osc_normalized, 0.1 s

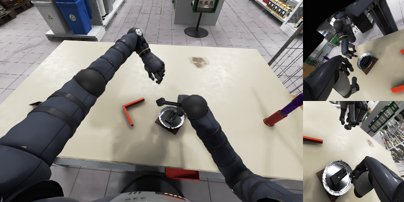R 452 -102 852, 0 1 -100, 99 -11 0, 0, tips 21 44 80, 17 48 125, 6 43 74, -10 40 66, -22 39 59. L 583 13 913, -7 -24 -97, 75 63 -21, 8, tips 17 -30 106, 18 -64 108, 6 -43 74, -10 -40 66, -21 -39 59. Base. Camera 124 5 1358, 60 4 -80, 7 -100 0

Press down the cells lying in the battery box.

[-0.026, -0.002, -0.013, 0.000, -0.010, -0.168, 1.00, 0.000, 0.000, 0.000, 0.000, 0.000, 0.000, 0.000, 0.000, 0.000, 0.000, 0.000, 0.000, 0.000, 0.000, 0.000, 0.000, 0.000, 0.000, 0.000, 0.000, 0.000, 0.82, 0.000, 0.000, 0.000, 0.000, 0.000, 0.000, 0.000, 0.000, 0.000, 0.000, 0.000, 0.000, 0.000, 0.000, 0.000, 0.000, 0.000, 0.000]
